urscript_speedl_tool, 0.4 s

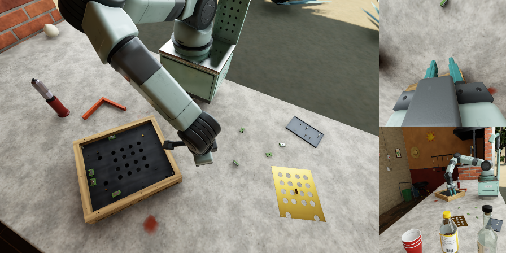R 75 539 233, 15 97 17, 20 13 -97, 31. Camera 644, 5 84 54, 100 -6 0

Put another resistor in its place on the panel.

speedl(in_tool([0.195, 0.057, 0.092, 0.03, 0.30, -0.86]), a=5)
rq_move(171)
